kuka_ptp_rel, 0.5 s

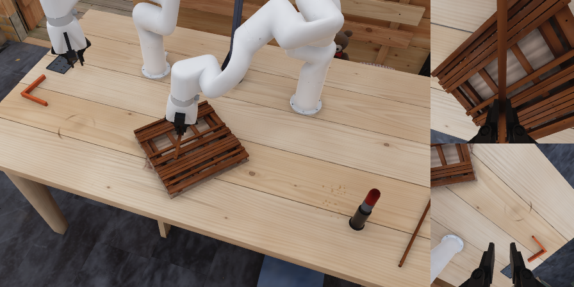R joints -12 -24 -3 128 -2 76 125, 400 -429 300, 0 -1 -100, 64 -77 0, 24. L joints 3 22 45 116 -15 43 -112, 429 -54 118, 0 -12 -99, -23 97 -12, 10. Camera 1209 348 1122, -59 -21 -78, -32 95 -1

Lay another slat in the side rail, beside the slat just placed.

L: PTP_REL {A1 2.30, A2 8.90, A3 1.32, A4 -6.40, A5 -12.01, A6 5.27, A7 -25.24}
L: GRIP(0.0)
